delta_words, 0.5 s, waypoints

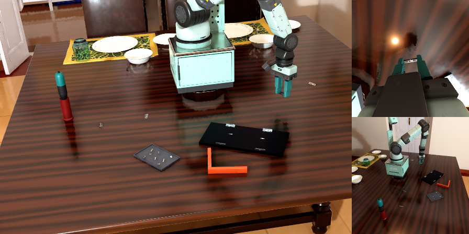R 384 871 1716, 0 100 0, 60 0 -80, 35. Camera 947, -3 49 87, 100 6 0

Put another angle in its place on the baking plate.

R left 79 down 1 near 52 cw 52 close 8
